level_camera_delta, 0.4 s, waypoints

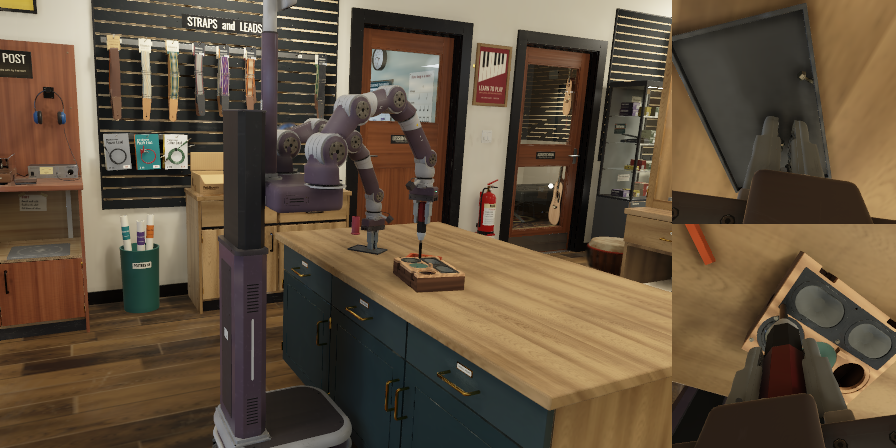R 325 351 1926, 0 100 0, 85 -1 -52, 32. L 174 536 2270, 0 100 0, 80 0 60, 11. Base. Camera 554, 1 19 98, 100 -3 0

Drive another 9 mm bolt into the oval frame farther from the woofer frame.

R500504500500501500468 L500491500 B500500500
